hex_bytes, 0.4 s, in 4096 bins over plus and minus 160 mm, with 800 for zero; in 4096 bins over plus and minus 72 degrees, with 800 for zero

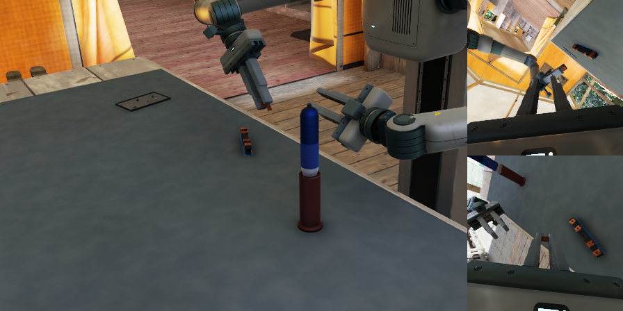R 44 452 1267, 32 72 -61, -55 67 50, 16. L 162 420 1167, -50 -1 86, -61 71 -35, 26. Base. Camera 573, -3 42 91, 100 6 0

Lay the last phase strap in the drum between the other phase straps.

8539B68286366F3592E50800800800800800800CB4800800800
